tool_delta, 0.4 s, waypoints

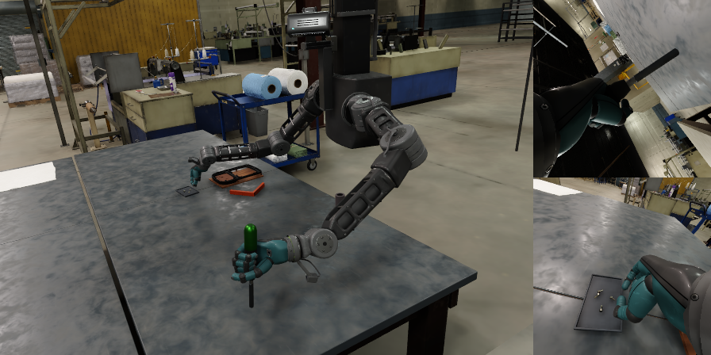R -436 745 1887, -32 94 -12, -36 0 93, 6, tips 17 31 106, 18 61 108, 6 44 74, -10 40 66. L -111 522 757, -62 0 -79, 79 0 -62, 0, tips 35 -63 103, 20 -37 68, 5 -37 68, -9 -34 62. Base. Camera 772, -3 36 93, 100 8 0

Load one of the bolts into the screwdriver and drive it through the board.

R499500502500500500494t502515492i504481490m500500497r500500496 L499500500500501500500t499499500i501490491m500490491r500493490 B500500500
